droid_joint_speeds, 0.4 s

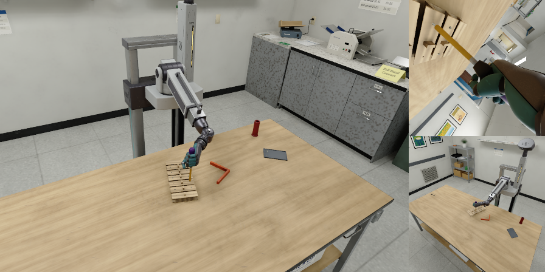R joints 3 70 57 -89 -55 9, 636 -234 937, -11 -99 -9, 97 -9 -22, 0, tips 34 65 101, 19 31 74, 5 29 74, -8 26 68, -20 28 67. Torso joints 675. Base. Camera 1591 -749 1815, -69 47 -55, 53 85 6

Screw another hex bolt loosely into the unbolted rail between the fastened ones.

[0.00, -0.01, 0.004, -0.01, 0.00, 0.02, 1.00, 0.007, -0.005, 0.005, 0.000, 0.000, 0.000, 0.000, 0.000, 0.000, 0.000, 0.000, 0.000, 0.000, 0.000, 0.000, 0.000, 0.000, 0.000, 0.000]
